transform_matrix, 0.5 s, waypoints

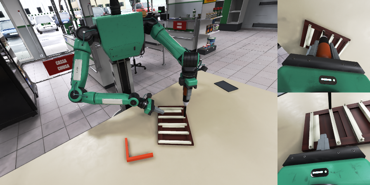R 533 68 22, 43 73 -53, 86 -50 0, 0. L 637 166 184, 1 0 -100, 95 -30 1, 36. Base. Camera 1122 -288 643, -79 28 -55, 40 91 -11
right matrix: 0.262 0.865 0.428 0.533 0.455 -0.502 0.735 0.068 0.851 0.002 -0.526 0.022; gripper: 0.000
left matrix: 0.302 0.953 0.010 0.637 0.953 -0.302 -0.003 0.166 0.000 0.010 -1.000 0.184; gripper: 0.036
base: 0.000 0.000 0.000

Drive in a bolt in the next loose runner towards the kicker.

right matrix: 0.293 0.863 0.412 0.529 0.498 -0.506 0.705 0.059 0.816 -0.001 -0.578 -0.002
left matrix: 0.304 0.953 0.002 0.647 0.953 -0.304 -0.010 0.163 -0.009 0.005 -1.000 0.210; gripper: 0.026
